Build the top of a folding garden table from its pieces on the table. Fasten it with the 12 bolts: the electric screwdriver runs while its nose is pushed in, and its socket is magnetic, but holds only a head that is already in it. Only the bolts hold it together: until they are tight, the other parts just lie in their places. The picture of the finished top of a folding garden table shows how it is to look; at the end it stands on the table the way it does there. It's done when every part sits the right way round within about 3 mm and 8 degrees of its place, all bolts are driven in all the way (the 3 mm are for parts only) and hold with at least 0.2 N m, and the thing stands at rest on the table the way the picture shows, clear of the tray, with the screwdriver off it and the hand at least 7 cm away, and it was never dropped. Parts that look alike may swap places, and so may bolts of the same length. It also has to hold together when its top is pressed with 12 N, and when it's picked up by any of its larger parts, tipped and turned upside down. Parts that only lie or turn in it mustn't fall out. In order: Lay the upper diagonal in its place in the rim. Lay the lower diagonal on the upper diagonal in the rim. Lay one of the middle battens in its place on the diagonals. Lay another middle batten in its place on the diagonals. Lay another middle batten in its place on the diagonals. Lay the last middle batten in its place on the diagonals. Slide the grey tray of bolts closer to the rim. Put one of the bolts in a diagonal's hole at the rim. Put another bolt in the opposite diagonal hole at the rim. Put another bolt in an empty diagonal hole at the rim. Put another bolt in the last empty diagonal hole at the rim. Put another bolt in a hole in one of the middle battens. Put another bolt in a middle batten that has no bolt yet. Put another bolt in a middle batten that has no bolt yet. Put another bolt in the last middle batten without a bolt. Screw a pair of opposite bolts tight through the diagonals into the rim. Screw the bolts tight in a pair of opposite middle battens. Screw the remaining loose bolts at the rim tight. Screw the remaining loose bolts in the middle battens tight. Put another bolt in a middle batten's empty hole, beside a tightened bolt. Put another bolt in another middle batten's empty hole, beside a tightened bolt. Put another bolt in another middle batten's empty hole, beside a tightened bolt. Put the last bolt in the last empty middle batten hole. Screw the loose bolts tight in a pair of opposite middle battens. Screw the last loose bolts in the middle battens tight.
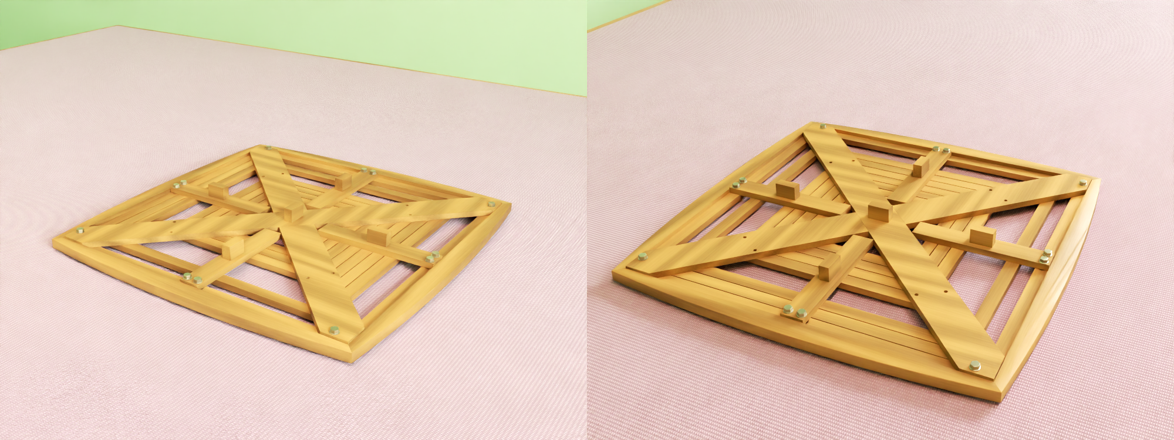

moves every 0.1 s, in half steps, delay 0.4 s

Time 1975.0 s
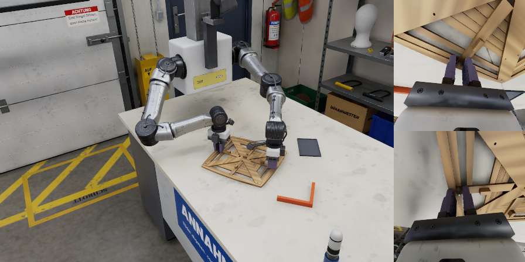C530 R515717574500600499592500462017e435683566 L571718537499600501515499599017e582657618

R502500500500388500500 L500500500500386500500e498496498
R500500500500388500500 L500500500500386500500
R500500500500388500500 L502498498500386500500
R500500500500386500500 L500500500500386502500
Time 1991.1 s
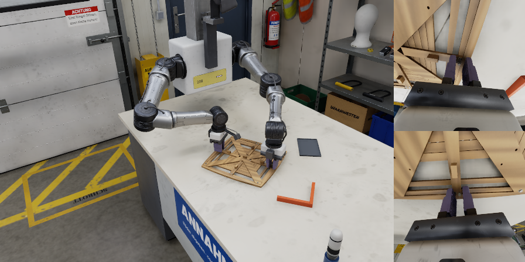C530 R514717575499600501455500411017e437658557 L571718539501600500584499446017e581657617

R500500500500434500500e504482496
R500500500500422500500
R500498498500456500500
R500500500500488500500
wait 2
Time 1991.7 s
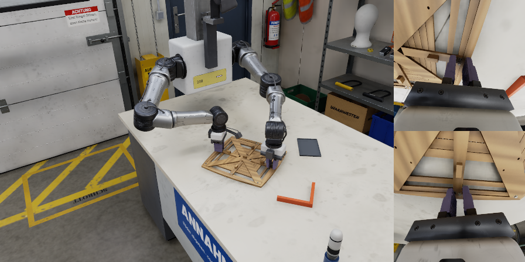C530 R514717575499600500477500403017e437657557 L571718539501600501584499446017e581656617

hold
hold
hold
hold
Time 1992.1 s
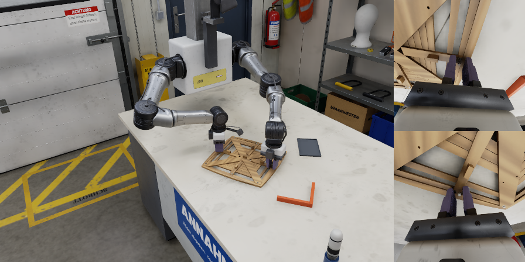C530 R514717575499600500497500400017e437656557 L571718539501600500584499446017e581656617

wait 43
R500500500500502500500
R500502500500534500500 L500500500500494500500
R500502500500572500489 L500498500500488500489
R498502500500562500500 L500498500500490500500
R500500500500526500500 L500500500
R500500500
hold
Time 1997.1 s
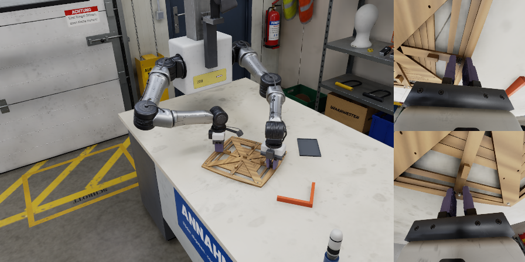C530 R514718575499600500478500402017e437656557 L571718539501600501586499449017e581656617

hold
R500500498500502500500 L500500500500502500500
R500502500500536500500 L500502500500536500500
R500502500500578500500 L500502500500580500500
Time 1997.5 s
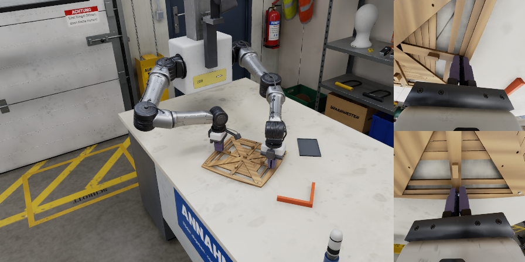C530 R514718575499600500459500409005e437658557 L571718539501600501587499452005e581656618

R500502500500600500500 L500502500500602500500
R500502500500606500500 L500502500500606500500
R500502500500606500500e496514504 L500502500500606500500
R500502500500608500500 L500502500500606500500
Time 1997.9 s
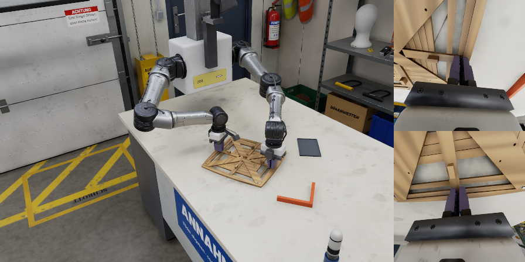C530 R514718575499600501442500418005e437658557 L571718539502600500576499435005e581657618

R500502500500606500500 L500502500500606500500e500494498
R500502500500606500500 L500502500500608500500
R500502498500606500500 L500500500500606500500
R500502498500606500500 L500500500500606500500
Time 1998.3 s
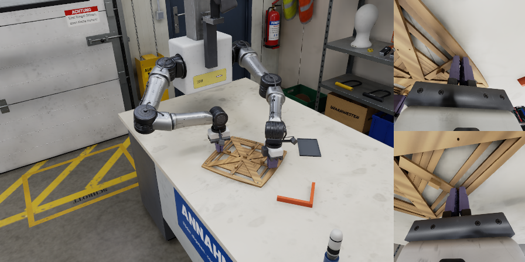C530 R515718576500600502400500495005e436663559 L572718539501600499496499400005e581657618

R500502498500606500500 L500500500500608500500
R500502500498604500500e498514504 L500500500500606500500
R498502500498606500500 L500500500500606500500
R500502500500606500500 L500500500500608500500e500494498
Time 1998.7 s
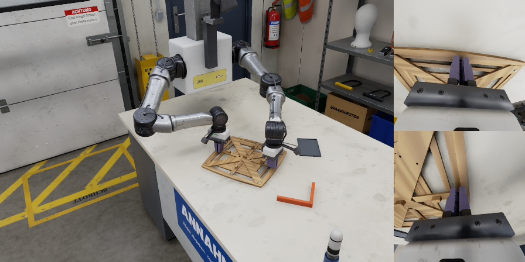C530 R516718576501600502421499561005e435666560 L572718538500600499432499427005e581657618

R500502500500606500500 L500500500500608500500
R500502500500604500500 L500500500500606498500
R500502500500606500500 L500500500500606500500
R500502500500606500500 L500500500500606500500
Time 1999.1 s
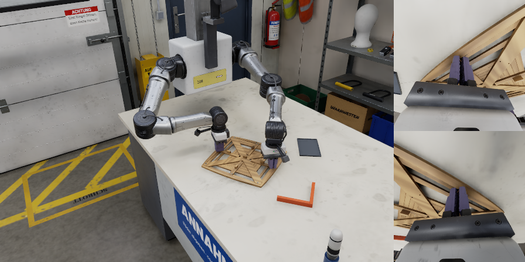C530 R516718576501600500490500599005e435670561 L572718537499600499400499500005e581657618

R500502500500606500500 L500500500500606500500e500496500
R500502500500606500500 L500500500500606500500
R500502500500606500500e502518508 L500500500500608500500
R500502500500604500500 L500500500500608500500
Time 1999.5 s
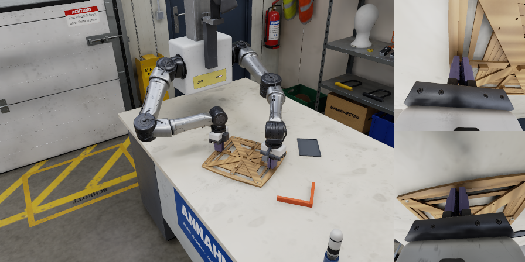C530 R516718575501600500565499576005e434675563 L571718537498600500431499573005e581657618

R500502500500606500500 L500500500500608500500
R500502500500604500500 L500500500500606500500
R502502500500570500500 L500500500500606500500e498494498
R502502500500526500515 L500500500500604500500
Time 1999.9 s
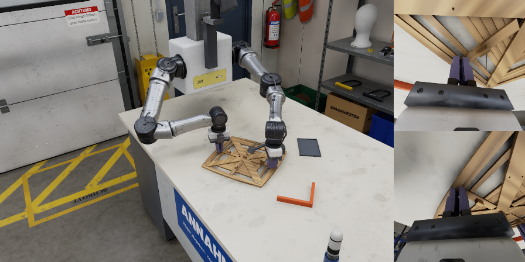C530 R516718574500600499600500506005e434679565 L570718537499600501506499600005e581657618

R500502500500504500512 L500500500500570500500
R500500500 L500500500500528500512
hold
R500500500500496500500 L500498500
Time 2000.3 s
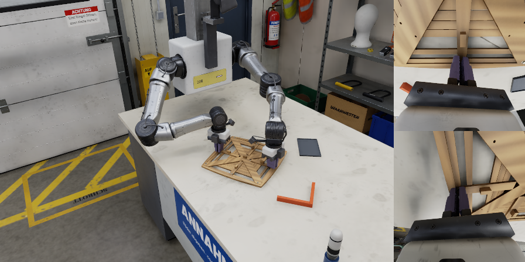C530 R515718574500600499585500448005e435684567 L570718538500600502577499564005e581656617

R500500500500460500500
R500498500500414500500 L500500500500496500500
R500498500500390500500 L500500500500460500500
R500500500500386500500 L500500500500414500500
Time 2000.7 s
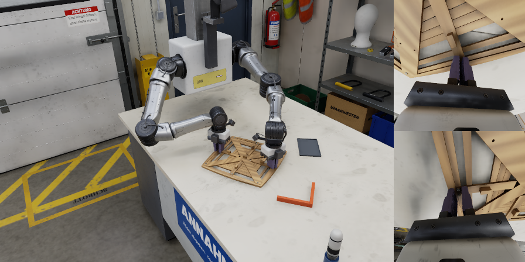C530 R515718574500600499585500447017e435684567 L570718538501600502589499546006e581656617

R500500500500386500500 L500500500500392500500
R500500500500386500500 L500500500500386500500e502496500
R500500500500386500500e500472488 L500500500500384500500
R500500500500386500500 L502500500500386500500
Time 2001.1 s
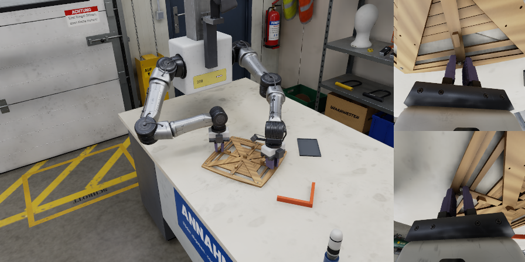C530 R516718574500600499600500509017e435680565 L570718538500600502577499564017e581656617

R500500500500386500500 L500500500500386500500
R500502500500386500500 L500502500500386500500
R500500500502386500500 L500500500500386500500
R500498500502386500500 L500500500500386500500
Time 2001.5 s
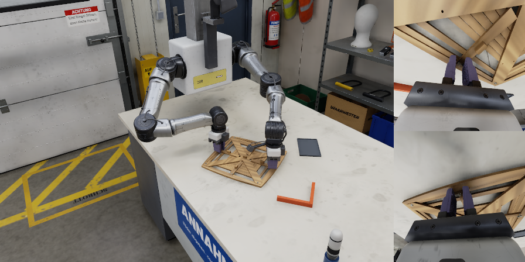C530 R516718575501600499557500582017e435675563 L570718537499600501501499600017e581656617

R500498500500386500500 L500500500500386500500e504496500
R500500500500386500500e502476492 L500500500500386500500
R500500500500386500500 L500498500500386500500
R500500500500386500500 L500498500500386500500
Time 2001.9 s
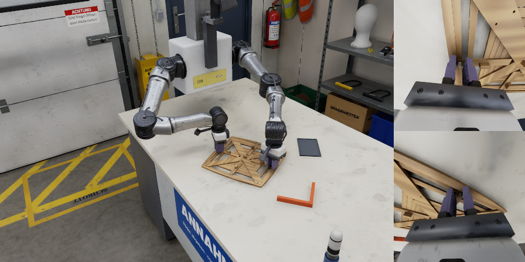C530 R516718576501600501474499597017e435670561 L571718537499600500424499565017e581657617

R500502500500386500500 L500502500500386500500
R500500500500384500500 L500500502500384500500
R500498500500386500500 L500500500500386500500
R500498500500388500500 L500500500500386500500e500498500
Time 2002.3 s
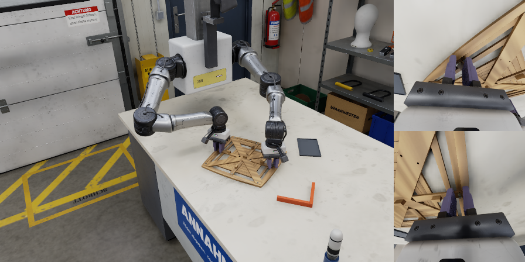C530 R515718576500600501405500532017e435665559 L572718537500600499404499473017e581656617

R500500500500386500500 L498500500500386500500
R500500500500386500500 L500500500500386500500
R500500500500386500500 L500502500500386500500
R500500500500388502500e508478494 L500500500500386500500e502496500
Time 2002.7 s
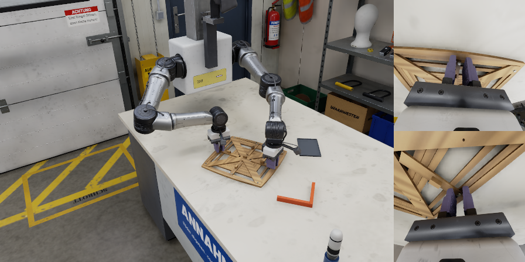C530 R515718576500600501409500458017e436662558 L572718538501600499449499414017e581657618

R500500500500424502500 L500498500500386500500
R502498500500470500500 L502498500500390500500
R500500500 L500502500500424500500
L500502502500470500500
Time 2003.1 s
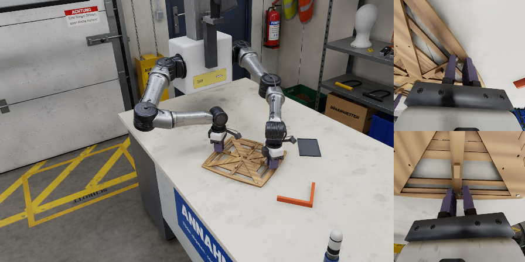C530 R514718575499600500474500403017e436658557 L572718539501600500533500406017e581657618

L500500500
hold
hold
hold
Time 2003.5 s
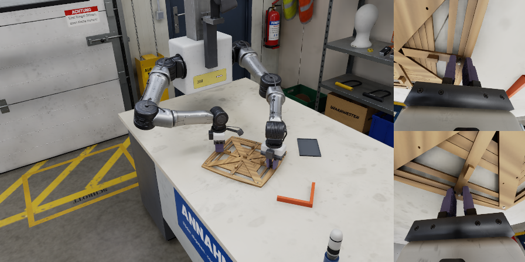C530 R514718575499600500498500400017e437656557 L571718539501600501584499446017e581657618

hold
hold
hold
hold
hold
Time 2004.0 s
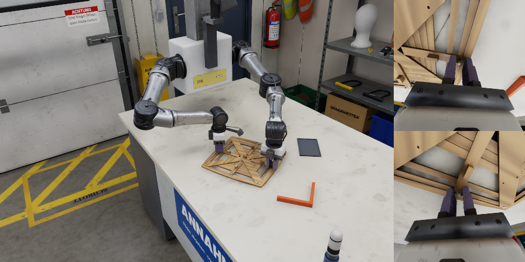C530 R514718575499600500497500400017e437656557 L571718539501600501584499446017e581657618

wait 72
L500500500500498500500
R500500502500498500500 L500500500500496500500
R500500502500498500489 L500500500500496500489
hold
hold
hold
hold
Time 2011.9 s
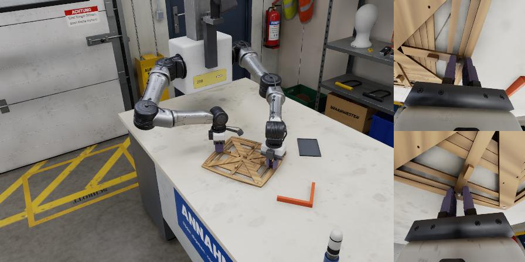C530 R514718575499600500498500400017e437656557 L571718539501600501585499447017e581657618

hold
L500500500
hold
hold
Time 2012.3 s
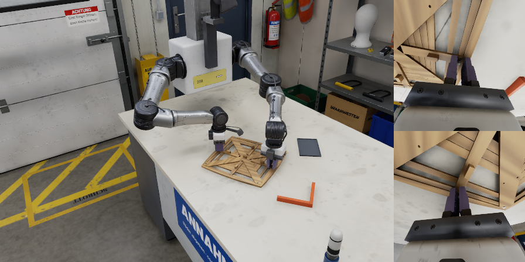C530 R514718575499600500498500400005e437656557 L571718539501600501586499448008e581657618

hold
R500500500500522500500 L500500500500522498500
R500500500500568500500 L500502500500566500500
R500502500500602500500 L500502500500602500500e500496500
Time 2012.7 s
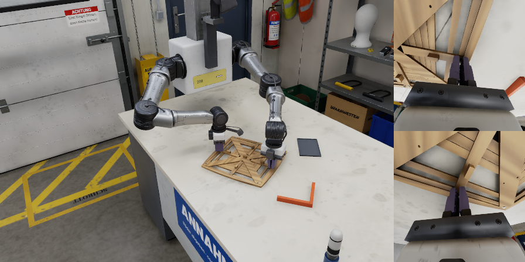C530 R514718575499600500498500400005e437656557 L571718539501600501586499448005e581657618

R500502500500612500500 L500502500500614500500
R500502500500614500500 L500502500500614500500
R500502500500616500500 L500502500500614500500
R500502500500616498500e496514504 L500502500500616500500
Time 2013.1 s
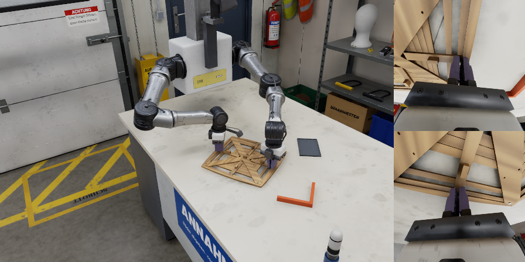C530 R514718575499600500465500406005e437658557 L571718539501600500564499423005e581657618

R500502500500614500500 L500502500500616500500e502496500
R500502500500614500500 L500500500500616500500
R500502500500614500500 L500500500500614500500
R500502500500616500500 L500500500500614500500
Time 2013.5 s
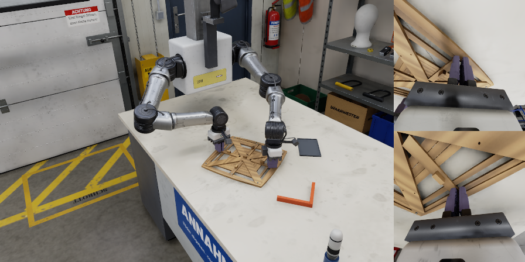C530 R515718576499600501410500457005e436661558 L572718539501600499492499400005e581657618

R500500500500614500500 L500500500500614500500
R500500500500614500500 L500500500500616500500e500494498
R500500500500614500500 L500500500500616500500
R500500500500614500500 L500500500500614500500
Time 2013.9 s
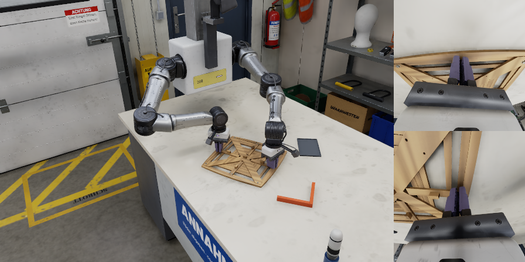C530 R515718576500600501409500541005e435665559 L572718538500600499418499442005e581657618

R500500500500614500500 L500500500500614500500
R500500500498616500500 L500500500500616500500
R500500500500614500500e500516508 L500500500500614500500e498496498
R500500500500614500500 L500500500500614500500
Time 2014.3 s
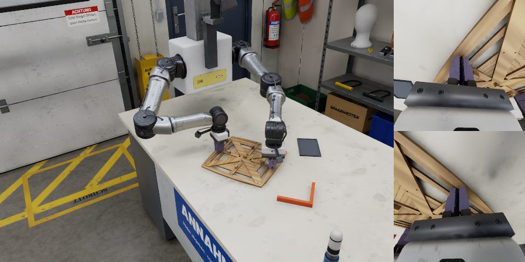C530 R516718576501600501473499596005e435670561 L572718537499600499404499526005e582656618

R500500500500616500500 L500500500500616500500
R500500502500616500500 L498500500500616500500
R500500500500614500500 L500500500500614500500
R500500500500614500500 L500500500500614500500e502494500
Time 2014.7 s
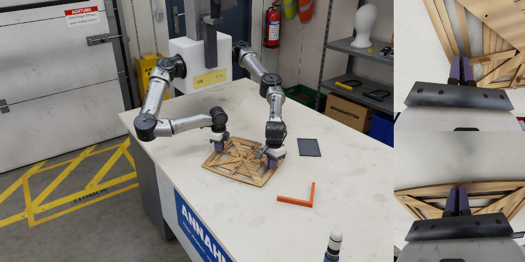C530 R516718575501600500565499576005e434676563 L571718537498600501468499595005e581656617

R500500500500614500500 L500500500500616500500
R500500500500594500500e502516508 L500500500500594500500
R500500500500548500500 L500500500500546500500
R500500500500512500512 L500500500500512500512
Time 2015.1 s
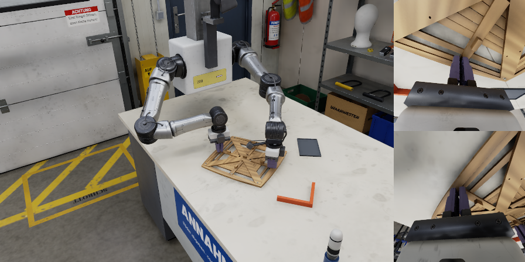C530 R516718574500600500600500509005e434680565 L570718538499600502543499590005e581657617

hold
R500498500 L500498500
hold
R500498500500478500500 L500498500500478500500
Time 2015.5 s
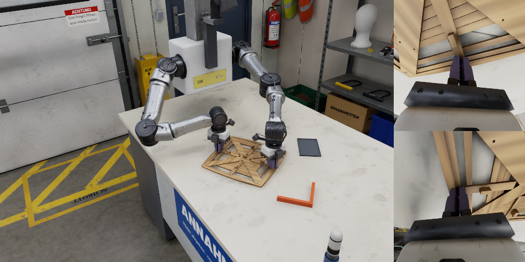C530 R515718574500600500585500447005e435684567 L570718538501600502588499547005e581656617

R500500500500432500500 L500500500500432500500
R500500500500398500500 L500500500500398500500
R500500500500388500500 L500500500500388500500
R500500500500386500500 L500500500500386500500e502496500
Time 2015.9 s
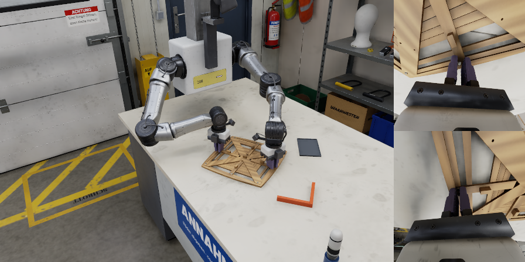C530 R515718574500600500585500447012e435684567 L570718538501600502589499546016e581656617

R500500500500384500500 L500502500500384500500
R500500498500384500500 L502500500500384500500
R500500498500386500500 L500500500500386500500
R500500500500386500500 L500500500500386500500e500496500
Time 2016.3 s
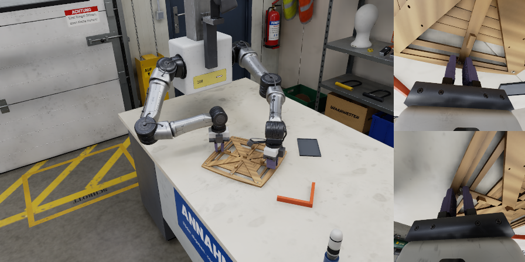C530 R516718574500600500598500521017e435678564 L570718537499600502532499595017e581657617

R500500500500386500500 L498500500500386500500
R500500500500386500500 L500500500500386500500
R500500500500386500500 L500500500500386500500
R500500502500386500500 L500500500500386500500
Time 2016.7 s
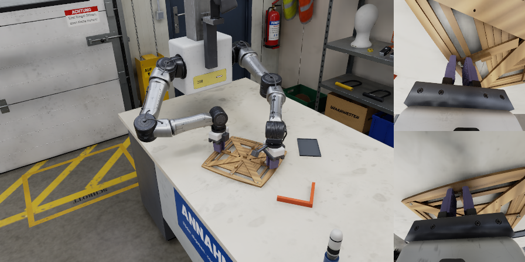C530 R516718575501600500556500583017e435675563 L571718537498600501457499590017e582657618

R500500500500386500500e502474490 L500500500500386500500e500496498
R500500500500386500500 L500500500500386500500
R500498500502386500500 L500498500500384500500
R500498500502386500500 L500500502500384500500
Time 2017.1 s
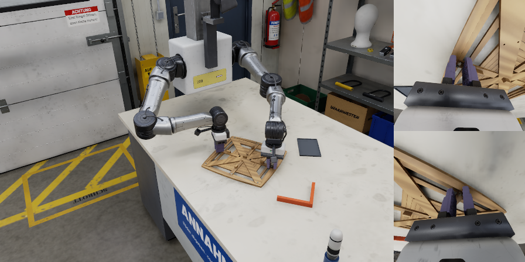C530 R516718576501600500472500596017e435670561 L572718537499600499403499525017e582657618

R500500500500386500500 L500500502500386500500e500496500
R498500500500384500500 L500500500500386500500
R500500498500384500500 L500500498500386500500
R500500498500386500500 L500502500500386500500
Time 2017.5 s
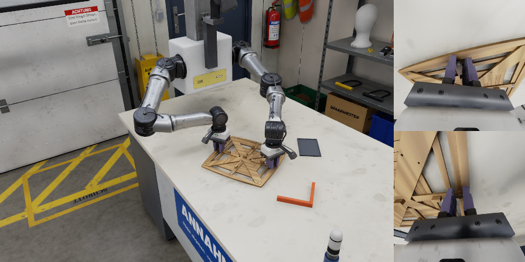C530 R515718576500600502405500531017e435664559 L572718538500600498425499433017e582657618

R500500502500386500500 L500500500500386500500e504498500
R500500502500386500500e506478494 L502500500500386500500
R500500500500386500500 L502498500500384500500
R500500498500408500500 L498498500498408500500
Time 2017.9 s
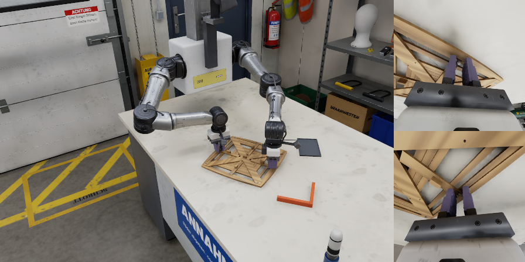C530 R515718576500600501410500456017e436661558 L572718539502600499492499400017e581657617

R500502500500452500500 L498502500500452500500
hold
hold
hold
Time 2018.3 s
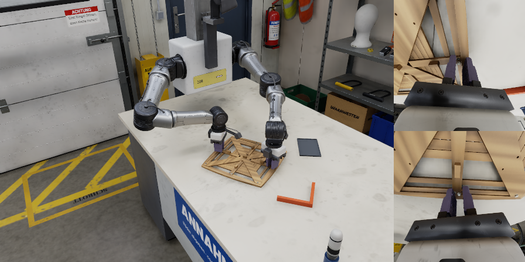C530 R514718575499600501475500403017e437657557 L571718539502600501571499430017e581656617

hold
hold
hold
hold
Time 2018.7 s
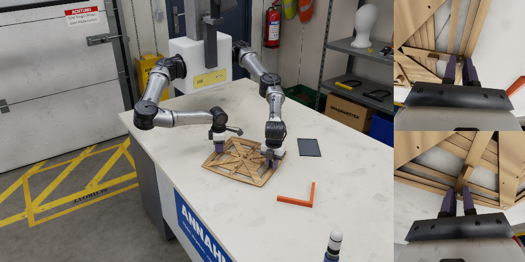C530 R514718575499600500496500400017e437656557 L571718539501600501584499446017e581656617

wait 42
R500500500500498500500
R500500500500494500500
R500500502500492500489 L500502502498498500489
hold
R502500502500498500500 L502500500
R500500500
hold
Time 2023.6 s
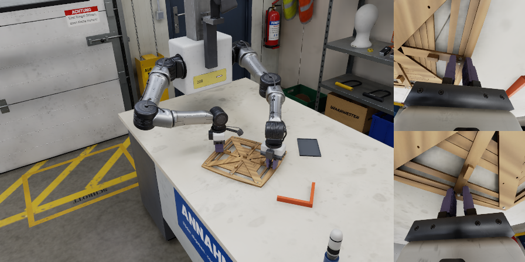C530 R514718575499600500498500400017e437656557 L571718539501600501584499446017e581656617

hold
hold
hold
R500500500500512500500 L500500500500512500500
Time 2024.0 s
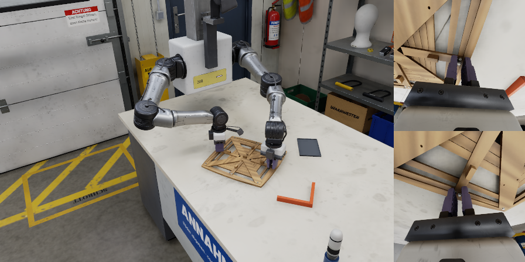C530 R515718575499600500501500400008e437656557 L571718539501600500585499447008e582656618

R500500500500554500500 L500500500500554500500
R500502500500594500500 L500502500500594500500
R500502500500612500500 L500502500500610500500
R500502500500616500500 L500502500500614500500
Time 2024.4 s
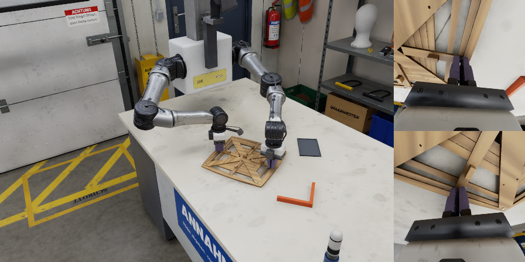C530 R514718575499600500501500400005e437656557 L571718539501600500585499447005e582656618

R500502500500616500500e498514504 L500502500500616500500
R500502500500616500500 L500502500500616500500
R500500500500614500500 L500502500500614500500e498494498
R500500500500614500500 L500502500500614500500
